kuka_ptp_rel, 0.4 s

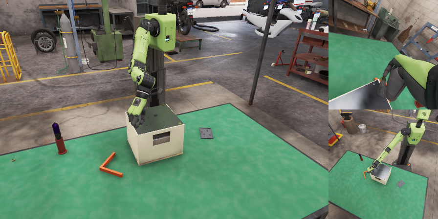R joints 43 38 54 -74 48, 590 -594 237, 3 -3 -100, 37 -93 4, 4, tips 18 32 107, 18 59 108, 7 44 68, -10 41 60. Torso joints 789. Base. Camera 1357 -1085 846, -66 56 -49, 64 76 1

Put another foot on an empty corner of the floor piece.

PTP_REL {A1 -0.76, A2 -0.84, A3 -2.43, A4 1.17, A5 0.12}
GRIP(1.3)
